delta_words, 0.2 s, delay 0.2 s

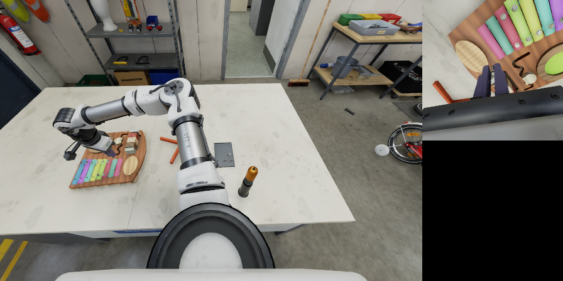R -430 565 367, 2 99 10, -97 0 25, 8. Base. Head 0 52. Camera 685, 0 79 62, 100 0 0

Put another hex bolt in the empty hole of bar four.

R left 79 down 20 near 54 tipaway 9 ccw 9 tipright 2 close 3 B500500500 E500500
